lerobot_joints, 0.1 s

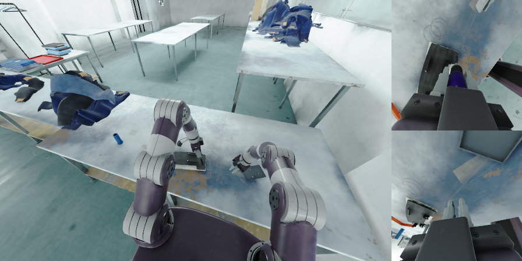R joints -4 54 37 55 32 43 13, 506 -81 73, -10 35 -93, -58 -78 -23, 14. L joints 2 42 5 101 26 33 -91, 483 153 203, 2 -24 -97, -92 -38 8, 37. Torso joints 772. Base. Camera 21 25 889, 67 22 -71, 31 -95 0
{"right_j1.pos": -3.6, "right_j2.pos": 54.2, "right_j3.pos": 37.1, "right_j4.pos": 55.2, "right_j5.pos": 31.8, "right_j6.pos": 42.5, "right_j7.pos": 13.0, "right_grip.pos": 15, "left_j1.pos": 2.3, "left_j2.pos": 42.0, "left_j3.pos": 5.4, "left_j4.pos": 101.4, "left_j5.pos": 25.6, "left_j6.pos": 33.3, "left_j7.pos": -91.3, "left_grip.pos": 39, "t1.pos": 771.5, "forward.pos": 0.0, "left.pos": 0.0, "turn_left.pos": 0.0}

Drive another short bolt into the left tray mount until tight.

{"right_j1.pos": -2.1, "right_j2.pos": 57.8, "right_j3.pos": 34.5, "right_j4.pos": 50.8, "right_j5.pos": 21.8, "right_j6.pos": 42.6, "right_j7.pos": 2.7, "right_grip.pos": 15, "left_j1.pos": -1.5, "left_j2.pos": 45.2, "left_j3.pos": 2.8, "left_j4.pos": 97.1, "left_j5.pos": 8.8, "left_j6.pos": 34.8, "left_j7.pos": -73.0, "left_grip.pos": 0, "t1.pos": 771.6, "forward.pos": 0.0, "left.pos": -0.1, "turn_left.pos": 0.0}
